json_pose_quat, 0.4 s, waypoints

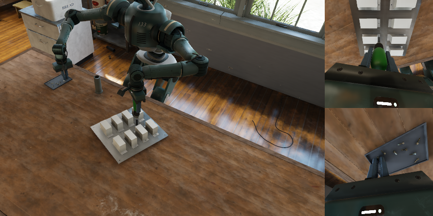R 440 -321 15, 0 -1 -100, 98 -21 0, 7. L 453 340 186, 0 0 -100, -42 -91 0, 35. Base. Camera 1138 1023 1091, -58 -44 -68, -65 76 5
{"right": {"position": [0.440, -0.321, 0.015], "rotation": [0.002, 0.777, 0.630, -0.003], "gripper": 0.007}, "left": {"position": [0.453, 0.340, 0.186], "rotation": [0.001, -0.977, 0.213, 0.001], "gripper": 0.035}, "base": [0.000, 0.000, 0.000]}

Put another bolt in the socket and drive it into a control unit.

{"right": {"position": [0.439, -0.323, 0.014], "rotation": [0.002, 0.777, 0.630, -0.002], "gripper": 0.000}, "left": {"position": [0.453, 0.340, 0.181], "rotation": [0.001, -0.977, 0.213, 0.000], "gripper": 0.000}}
